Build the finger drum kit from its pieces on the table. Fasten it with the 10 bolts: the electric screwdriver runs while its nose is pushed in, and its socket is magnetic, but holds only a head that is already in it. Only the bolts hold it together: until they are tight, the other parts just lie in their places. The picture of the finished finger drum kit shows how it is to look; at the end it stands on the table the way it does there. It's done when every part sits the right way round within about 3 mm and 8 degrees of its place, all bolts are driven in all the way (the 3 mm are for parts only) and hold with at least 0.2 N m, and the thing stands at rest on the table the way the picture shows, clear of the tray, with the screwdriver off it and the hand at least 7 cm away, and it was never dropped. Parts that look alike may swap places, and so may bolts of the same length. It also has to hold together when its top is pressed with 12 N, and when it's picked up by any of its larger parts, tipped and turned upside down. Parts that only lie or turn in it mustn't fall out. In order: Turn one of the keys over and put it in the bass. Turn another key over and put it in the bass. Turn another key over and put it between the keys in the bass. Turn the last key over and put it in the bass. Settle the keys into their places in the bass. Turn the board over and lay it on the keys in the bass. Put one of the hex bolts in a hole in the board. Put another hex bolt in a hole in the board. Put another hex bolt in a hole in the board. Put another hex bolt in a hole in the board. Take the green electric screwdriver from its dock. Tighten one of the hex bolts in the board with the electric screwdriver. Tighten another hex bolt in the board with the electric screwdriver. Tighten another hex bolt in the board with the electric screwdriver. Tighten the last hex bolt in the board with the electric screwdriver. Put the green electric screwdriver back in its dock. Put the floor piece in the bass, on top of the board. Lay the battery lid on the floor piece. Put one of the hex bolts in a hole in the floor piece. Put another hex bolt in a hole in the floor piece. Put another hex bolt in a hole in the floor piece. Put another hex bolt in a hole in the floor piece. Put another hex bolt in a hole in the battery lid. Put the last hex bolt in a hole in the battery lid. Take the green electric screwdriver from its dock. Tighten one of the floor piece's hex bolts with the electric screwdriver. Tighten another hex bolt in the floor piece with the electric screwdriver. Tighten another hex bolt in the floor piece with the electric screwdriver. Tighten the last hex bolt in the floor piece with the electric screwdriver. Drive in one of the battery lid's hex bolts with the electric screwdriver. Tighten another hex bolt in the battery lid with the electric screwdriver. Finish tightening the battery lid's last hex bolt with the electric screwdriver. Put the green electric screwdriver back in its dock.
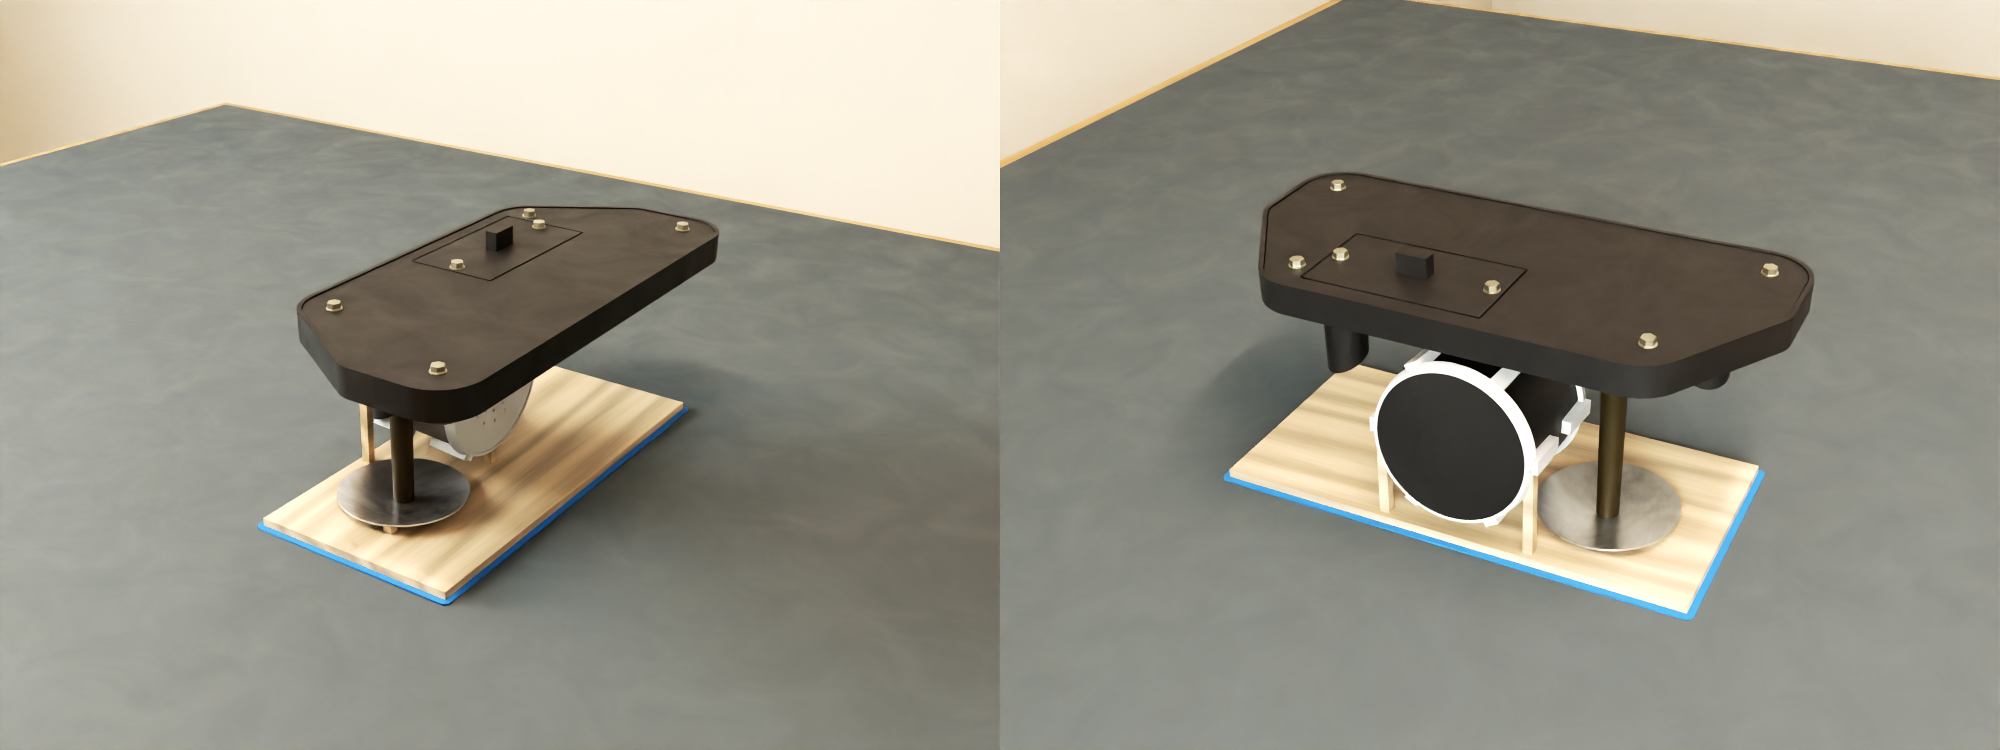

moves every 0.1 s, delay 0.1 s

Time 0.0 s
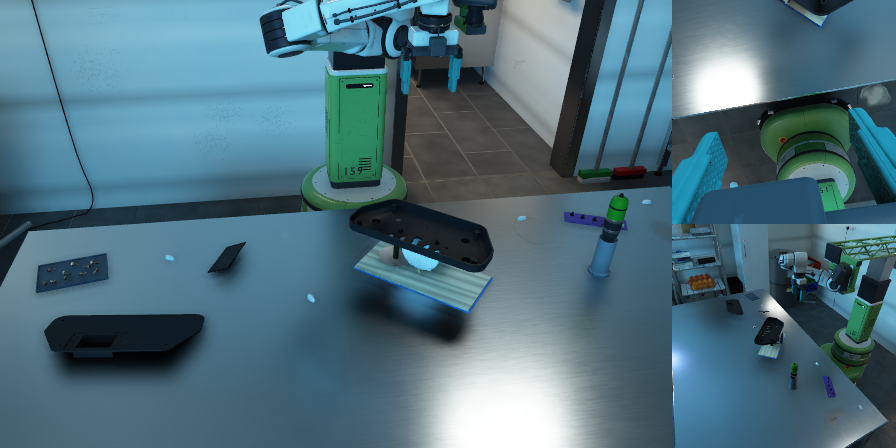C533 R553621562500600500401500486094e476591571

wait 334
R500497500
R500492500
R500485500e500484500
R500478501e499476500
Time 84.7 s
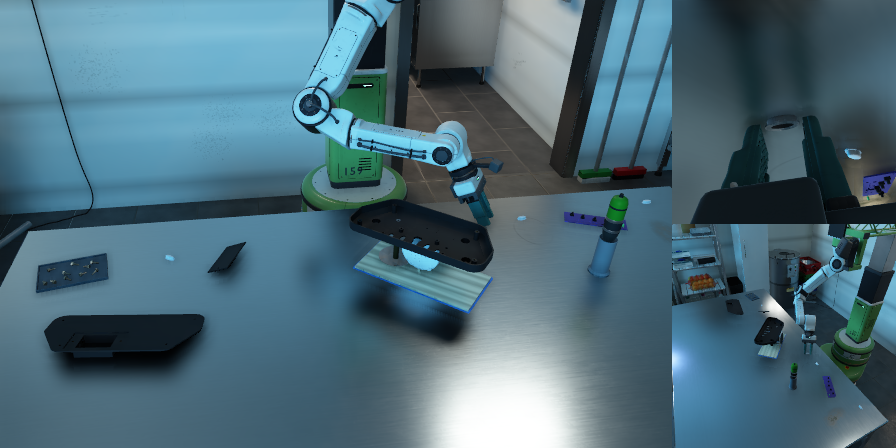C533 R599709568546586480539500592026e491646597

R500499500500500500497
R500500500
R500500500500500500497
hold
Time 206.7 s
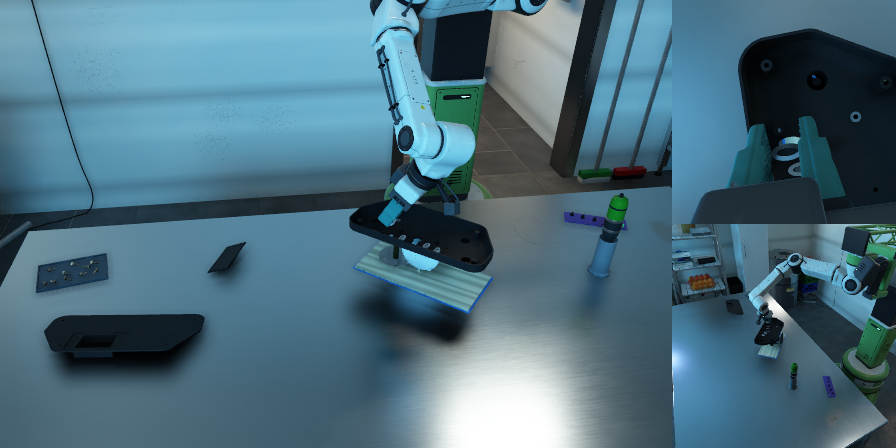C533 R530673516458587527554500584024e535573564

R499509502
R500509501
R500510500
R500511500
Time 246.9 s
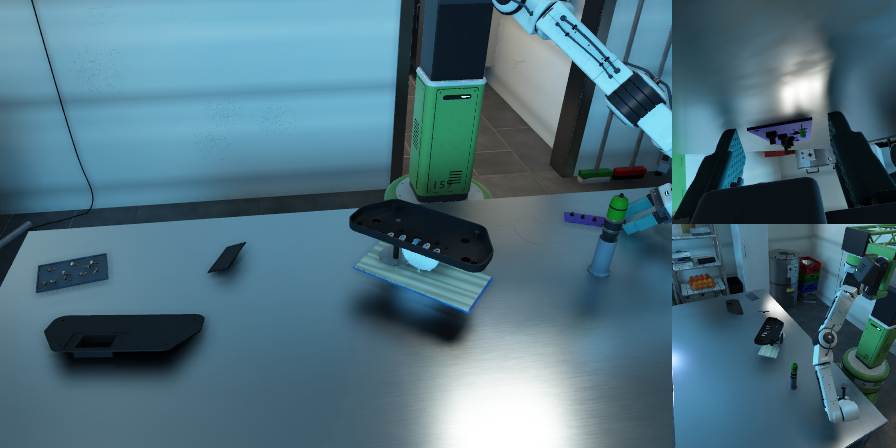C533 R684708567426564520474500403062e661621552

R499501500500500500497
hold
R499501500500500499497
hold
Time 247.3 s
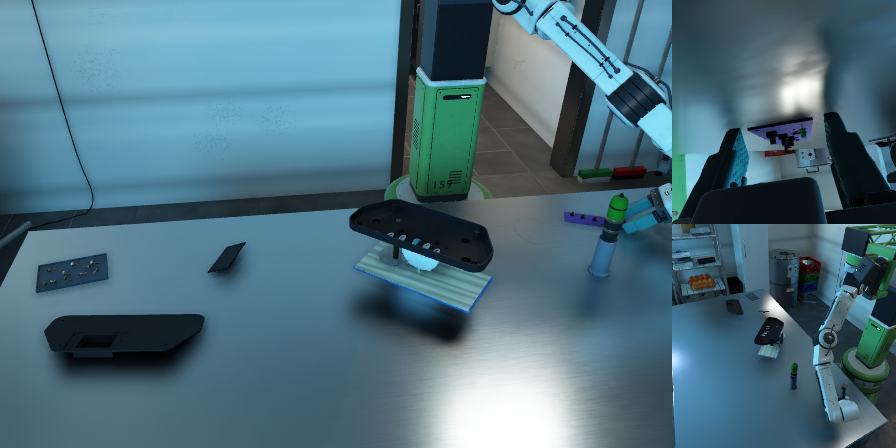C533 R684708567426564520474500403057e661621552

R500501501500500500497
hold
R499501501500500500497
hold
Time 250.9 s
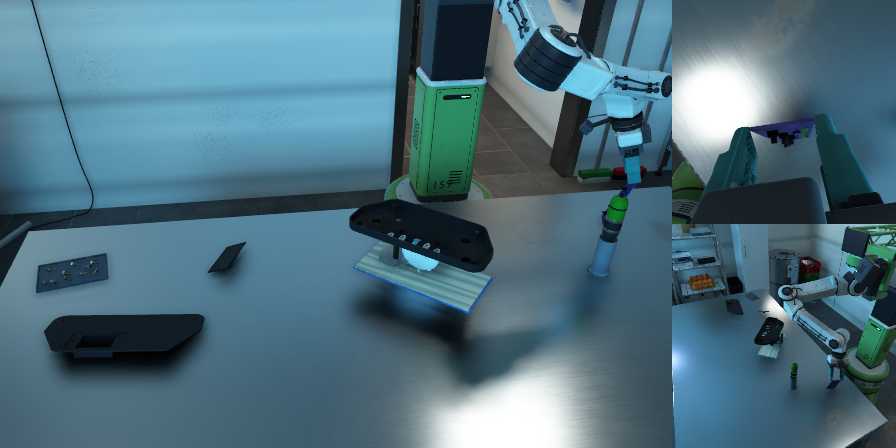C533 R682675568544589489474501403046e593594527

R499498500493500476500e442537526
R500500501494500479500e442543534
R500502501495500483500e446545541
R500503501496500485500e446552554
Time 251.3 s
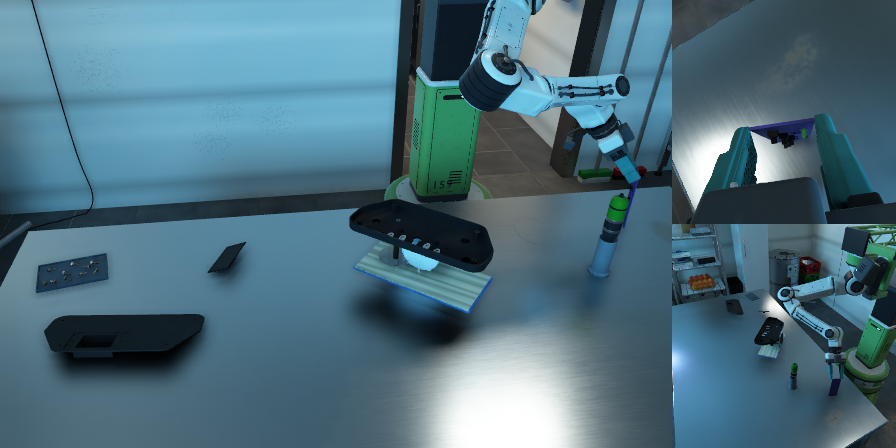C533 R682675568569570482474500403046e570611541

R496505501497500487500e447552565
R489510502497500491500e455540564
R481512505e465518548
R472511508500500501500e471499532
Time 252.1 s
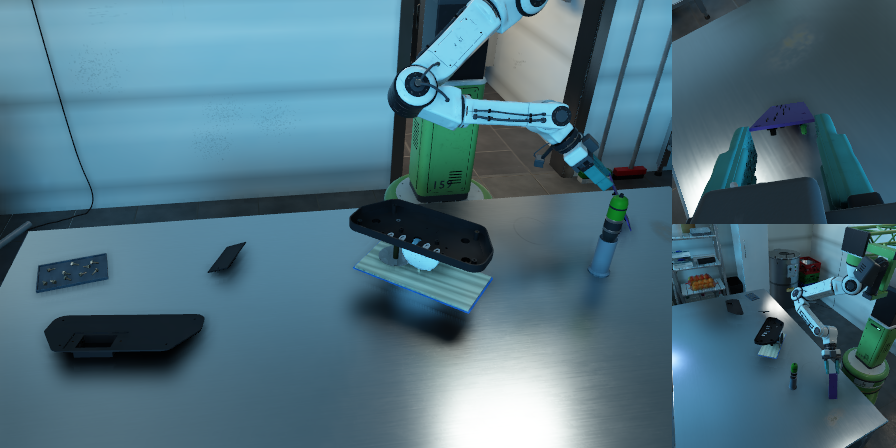C533 R665683572571568481474500403046e544620568

R469524508504500516500
R471527508505500517500
R475528506505500517500
R480525505504500516500
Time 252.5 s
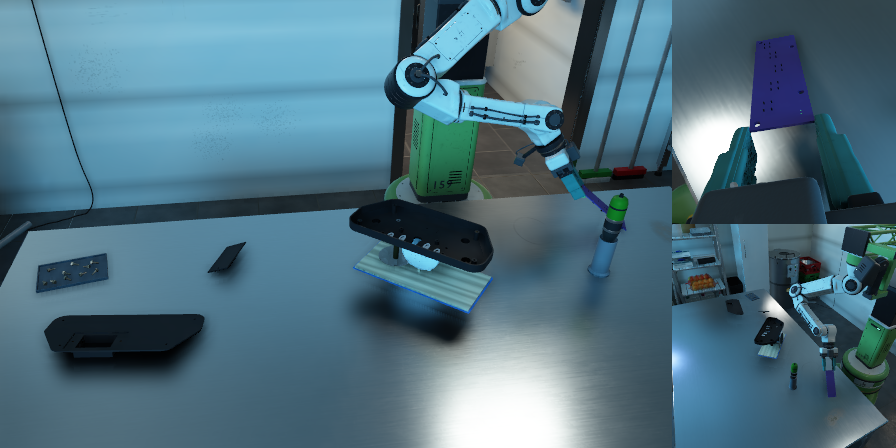C533 R651695576551585487474500403047e545617563

R484522504504500513500
R489519503503500511500e515503485
R492517502502500509500
R494515502502500509500
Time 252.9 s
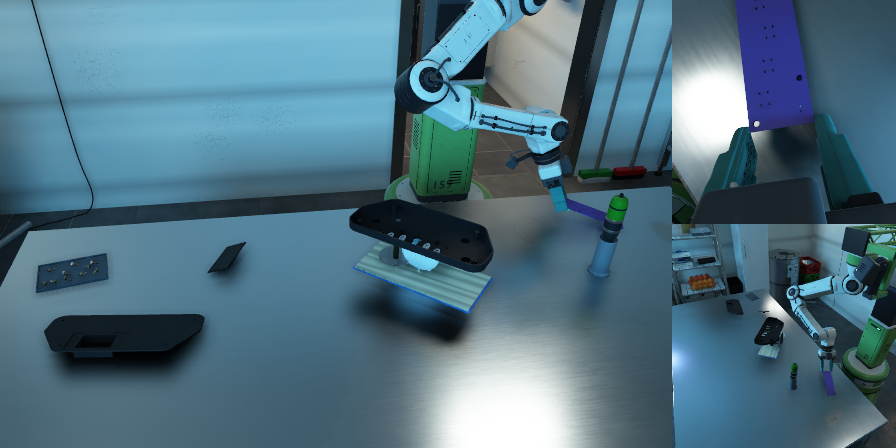C533 R647703577538592490474500403046e551618558

R495514502502500508500
R497511501502500507500
R498508501
R499503500501500502500
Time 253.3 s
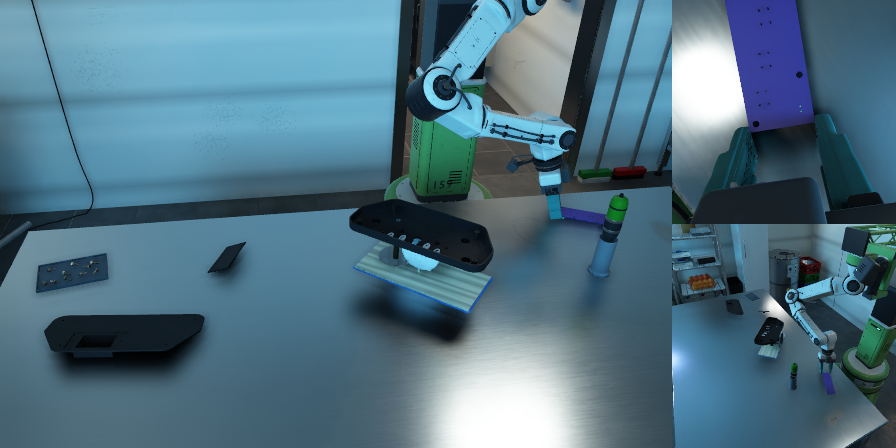C533 R645709578528596493474500403046e556620555

hold
hold
hold
hold
R500500500499500500516
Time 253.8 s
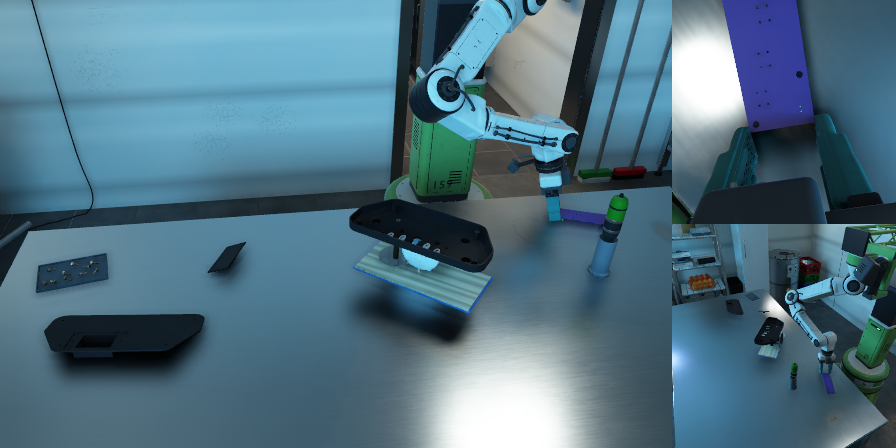C533 R645709578527596493474501403046e557620554

hold
R500500501500500500500
hold
hold
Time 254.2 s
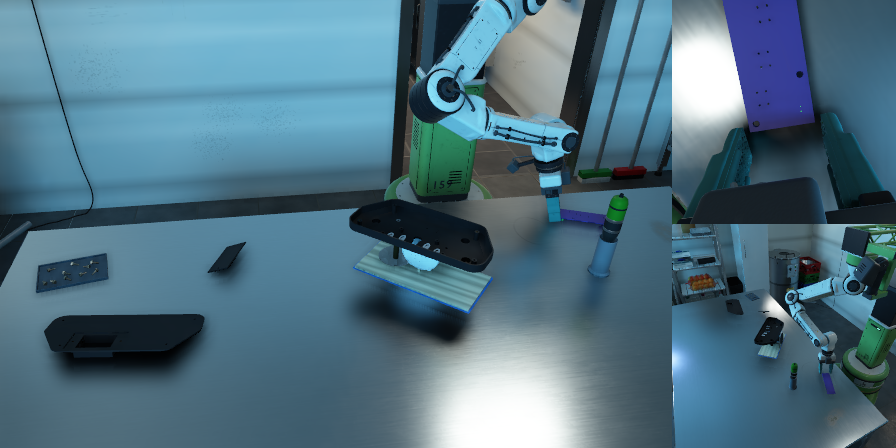C533 R644709578527596493474500403062e557621554

hold
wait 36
R501499500
R504496499500500501500
R509493497501500503503
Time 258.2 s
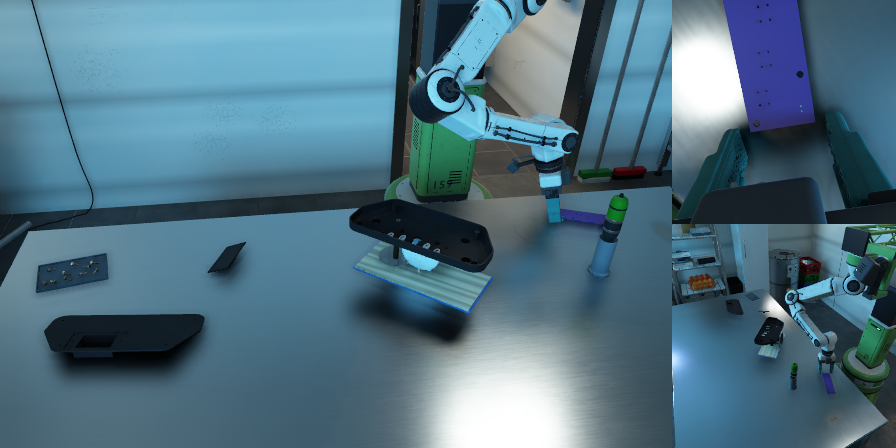C533 R645709578526596493474500403062e557621554

R516493494502500506500
R522494493502500508500e534511483
R527495492503501511497
R529497492504501513497
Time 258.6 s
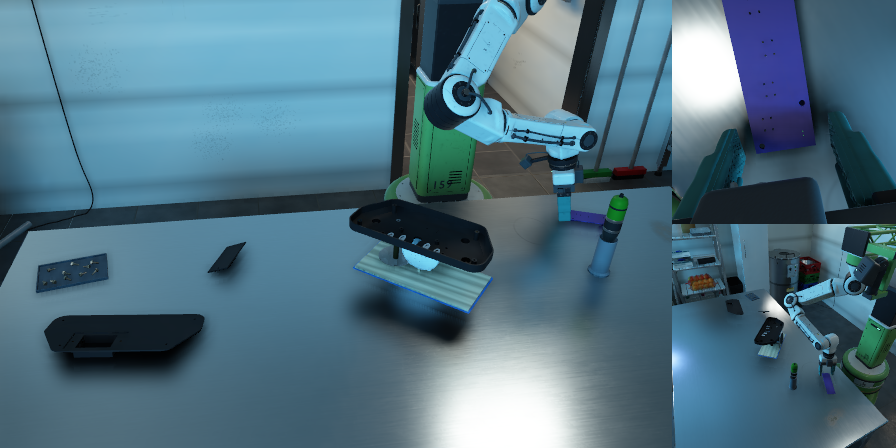C533 R654706575515599496474500404065e571624547

R526500493503500511500e545512487
R521502495502500508500
R515503496501500505500
R511504498501500503500
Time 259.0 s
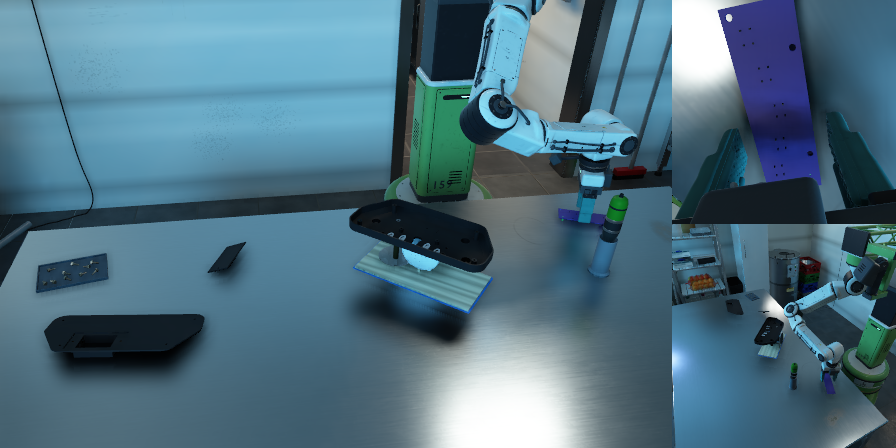C533 R663707572502600500473500404062e587628542

R505506499500500502500
R502507499
hold
R500501500500500499503
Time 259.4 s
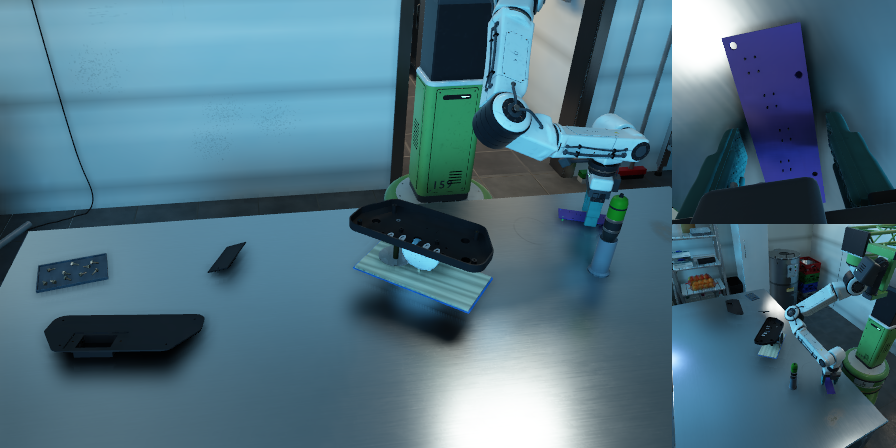C533 R664709572500600500473500404062e590629542

R500500500
R500500500500500500500
R500500500500500500497
hold
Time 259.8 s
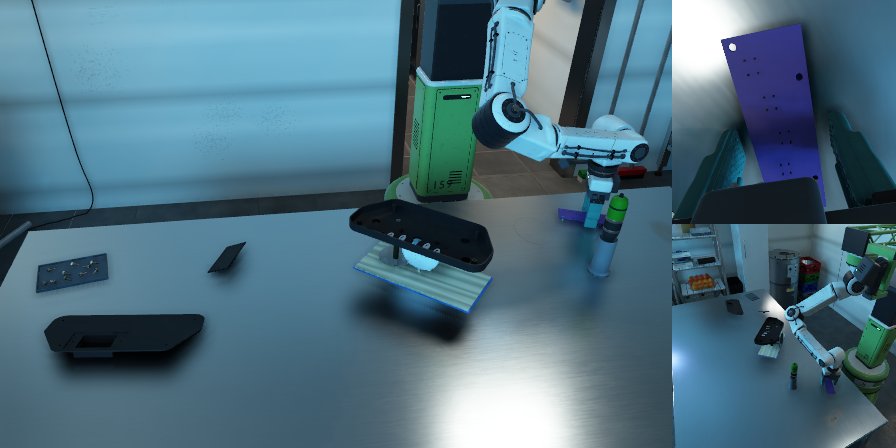C533 R664709572500600500473500404065e589629542

hold
hold
hold
hold
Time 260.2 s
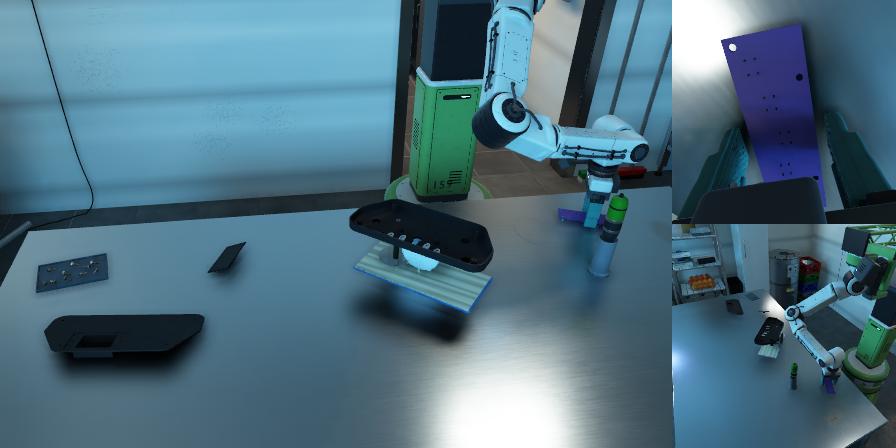C533 R664709572501600500473500404061e589629542

hold
R500499500500500500496
hold
R500500500500500500496
R500500500
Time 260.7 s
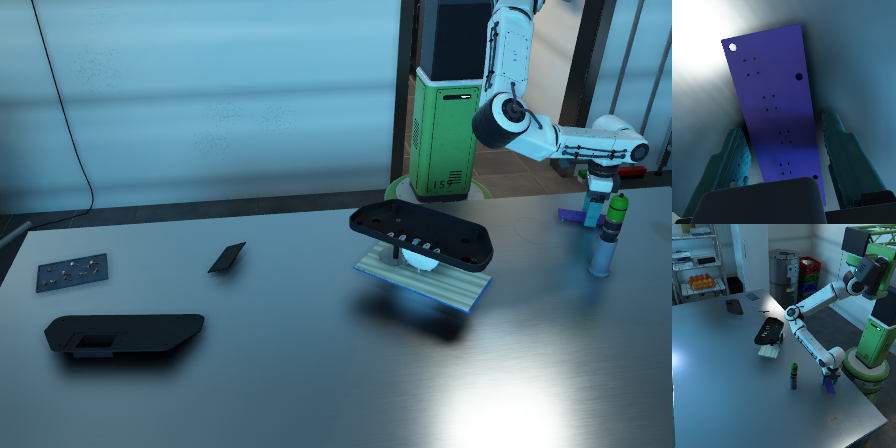C533 R664709572501600500473500404053e589629542

R500500500500500500496
hold
R500500500500500500496
hold
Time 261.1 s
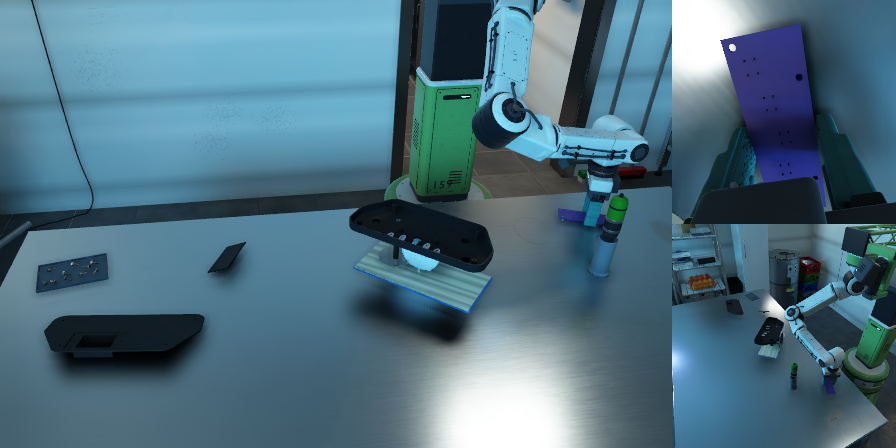C533 R664709572501600500473500404046e589629542

R500500500500500500496
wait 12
R500498500
R499492499e498499500
R497485498500501500500
R492478496500504500500
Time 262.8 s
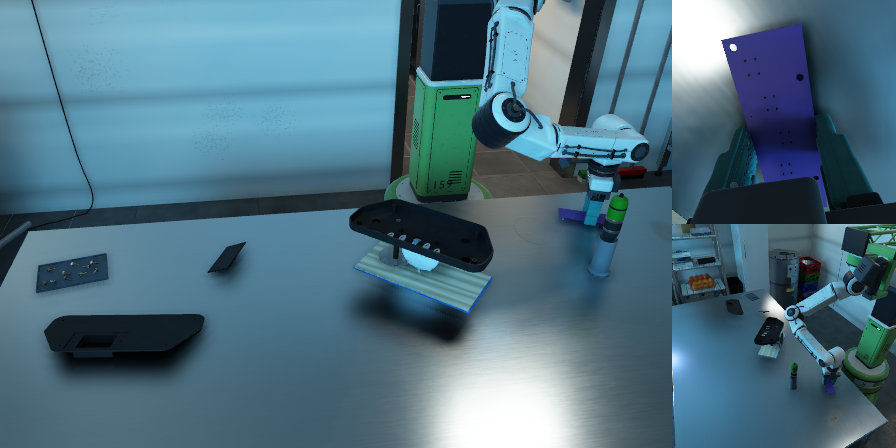C533 R664707572501600500473500404046e588628542

R484474493500509501500e480489500
R474474487500517501500
R465475481500524500500
R460476479500528500500e448486518
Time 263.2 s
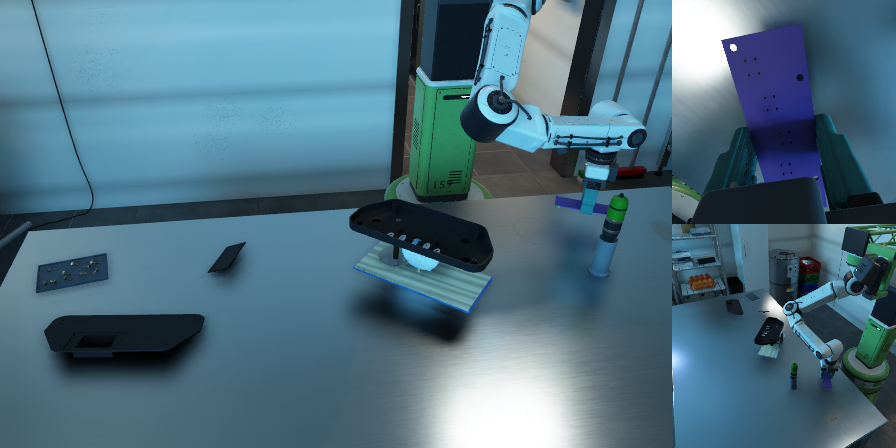C533 R654695566500600500452500413046e575622544

R459476480500530500500
R461478480500531501500e454489525
R463479480500530501500
R464480481500530500500e463491528
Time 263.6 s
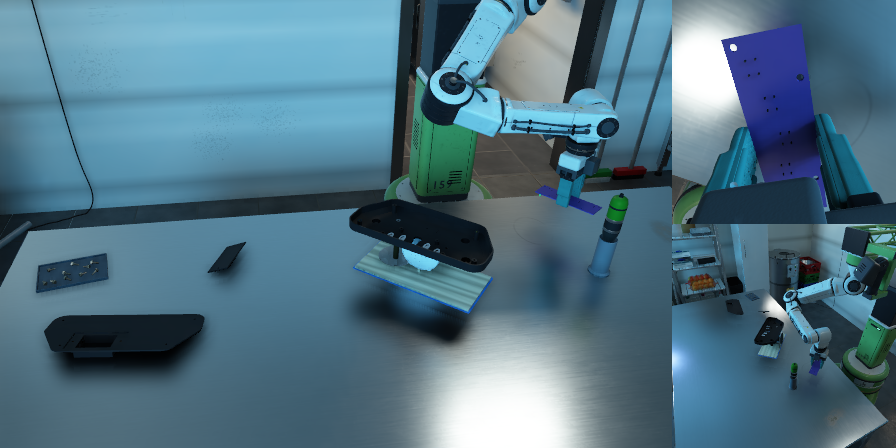C533 R639687558500600500422500438046e555617554

R465481482500530500500
R466483483500531500500e470494529
R467483483500531501500
R468484484500530501500e478496528
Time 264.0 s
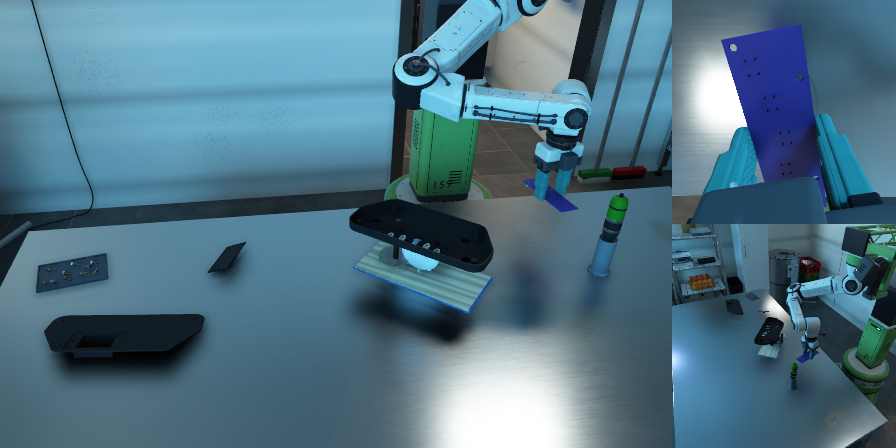C533 R624679551500600500402500478046e541614566

R468484484500530500500
R468485484500530500500
R468486483500530500500e485497523
R468486483500530501500
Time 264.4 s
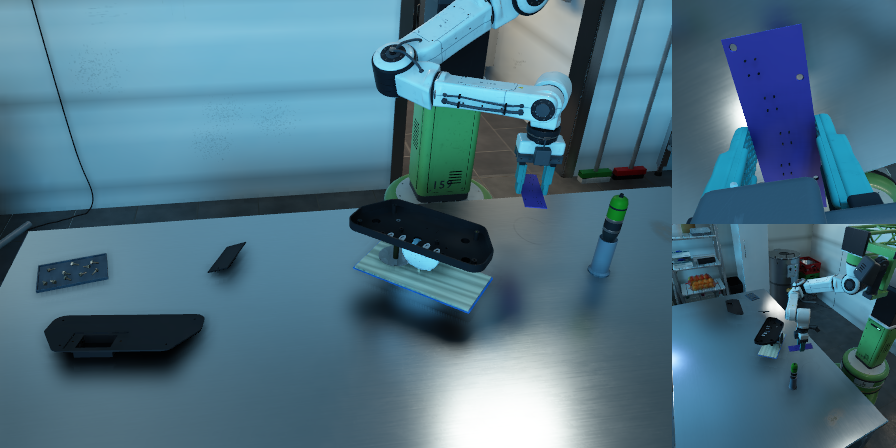C533 R611672544500600500403500522046e534612577

R469487484500531501500
R469487484499531500500e491499519
R469489483499530500500
R468492483500530500500
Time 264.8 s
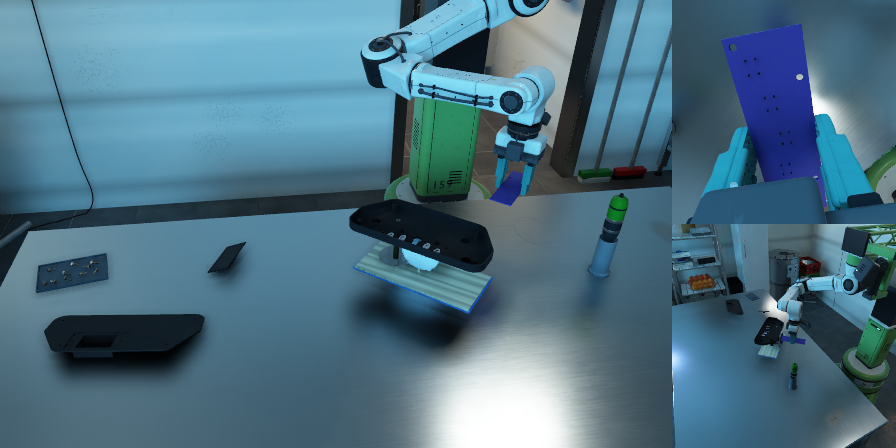C533 R597667537500600500423500563046e529611585

R468495483500530501500e496502515
R468499484500530500500
R468501483499530500500
R467503482499530501500
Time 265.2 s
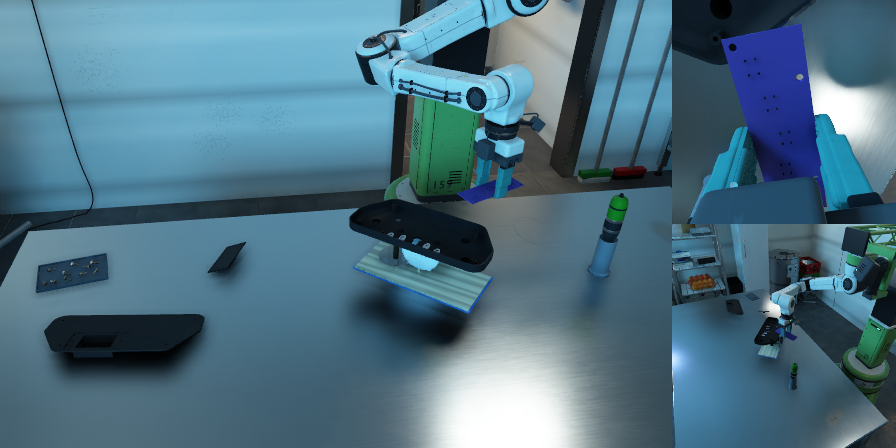C533 R583665530500600500457500590046e528612591

R466503482499531501500e500506507
R465504482500531500500
R463505481500530500500
R461506479499530501500
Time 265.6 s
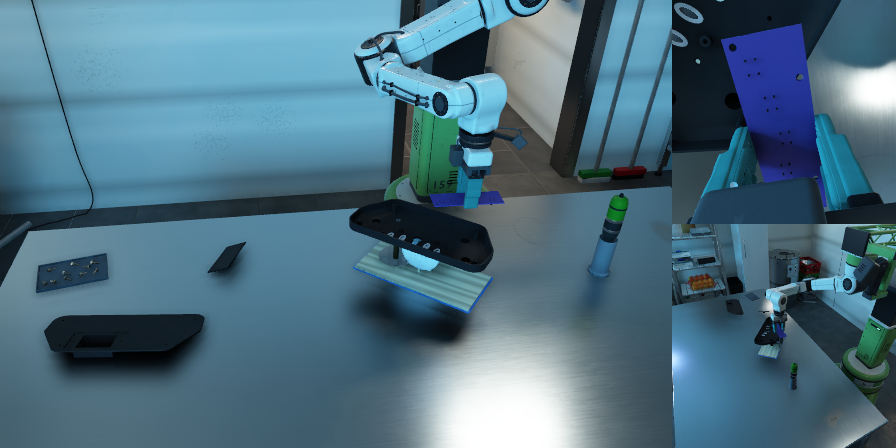C533 R569667522500600500502500600046e528614593

R460507479499530501500
R459508478499528500500e503504496
R463510480499524500500
R473516486500517501500
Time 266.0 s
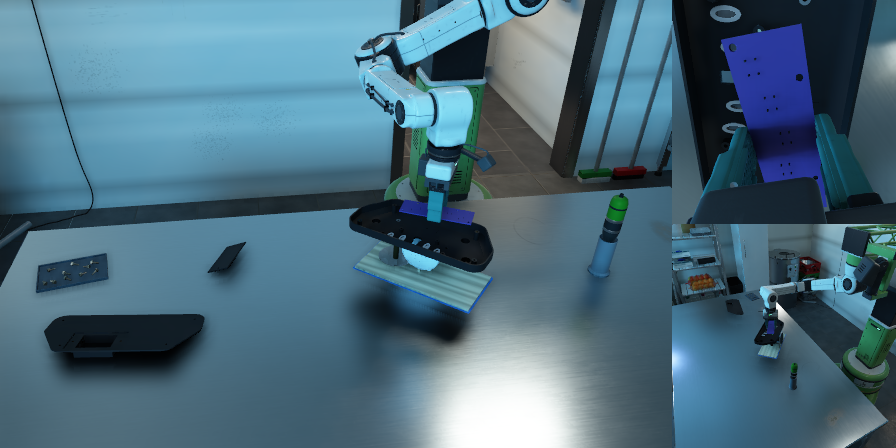C533 R552670513500600500543500590046e529616592

R483520492500510501500
R492518496
R498513499499501500500
hold
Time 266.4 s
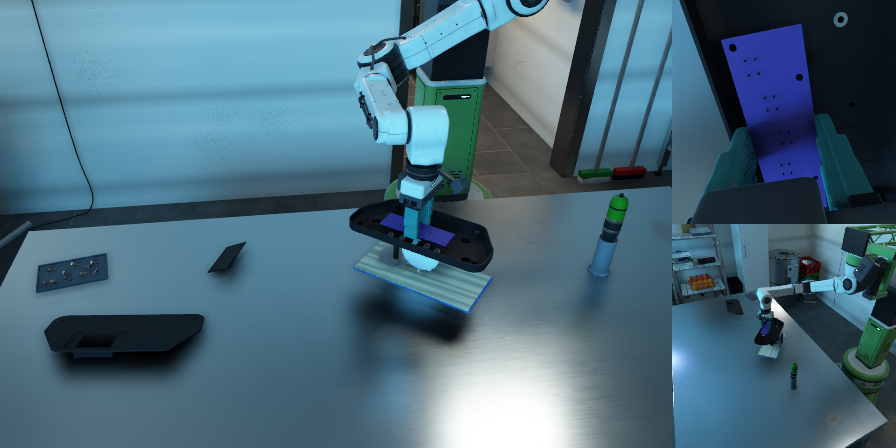C533 R545678509499600500554500584046e530618591

R500502500
hold
hold
hold
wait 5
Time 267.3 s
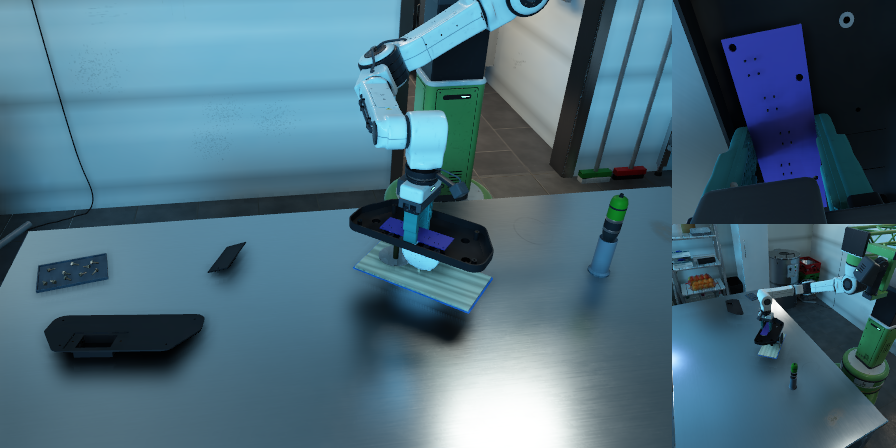C533 R545679509499600499554501584046e531618591

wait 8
R501501500499500501500
R501502500498500502500
R501504500
R500506500
R500506500
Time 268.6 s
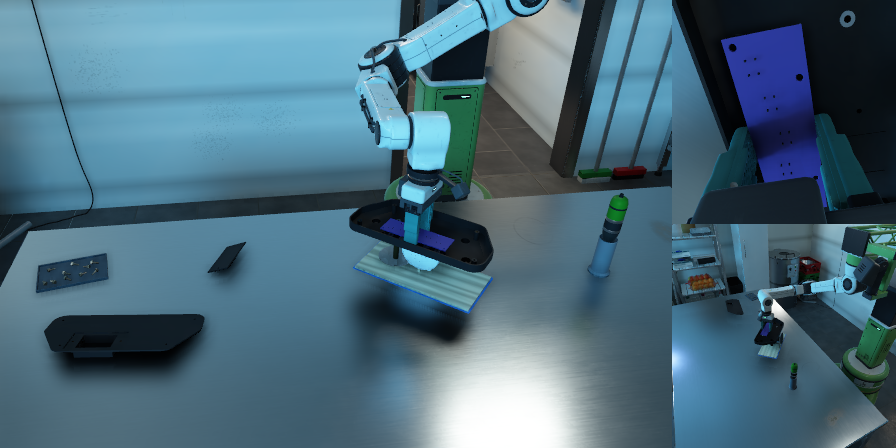C533 R546681509498600498554503584046e531619592

R500503500
R500501500
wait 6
R500500500500499500500
hold
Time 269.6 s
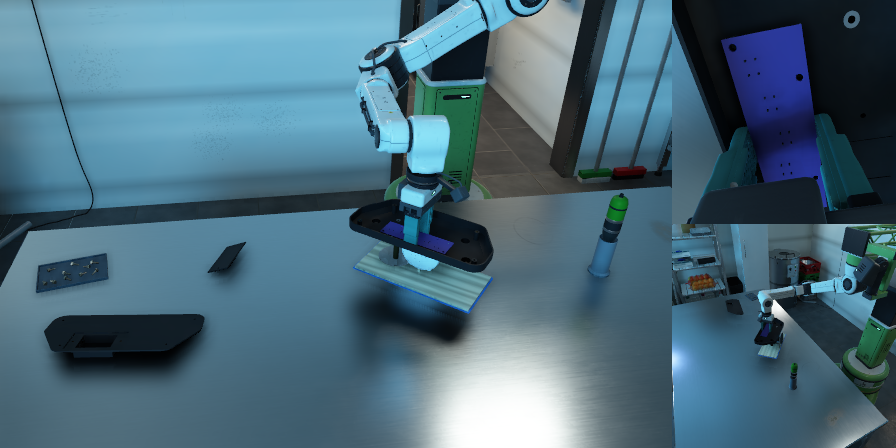C533 R546682509498600497554503584046e531620592

R500500501
hold
hold
hold
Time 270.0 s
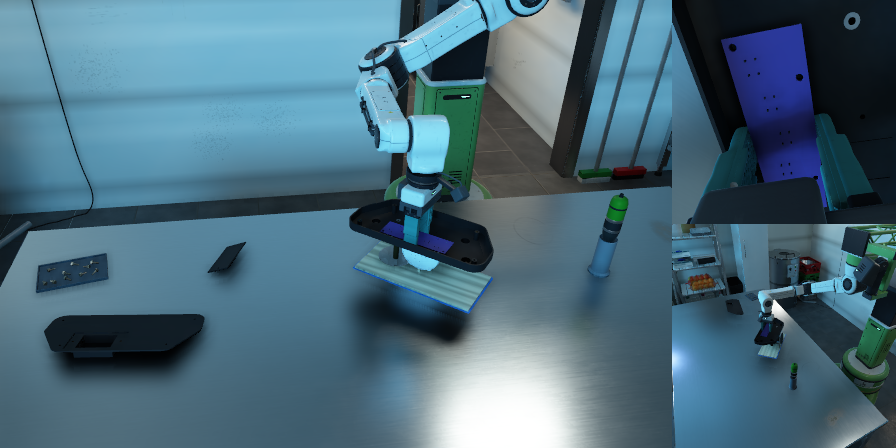C533 R546682509498600497554503584046e531620592

hold
R500500500
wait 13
R500500500
R500501500
R500502500
hold
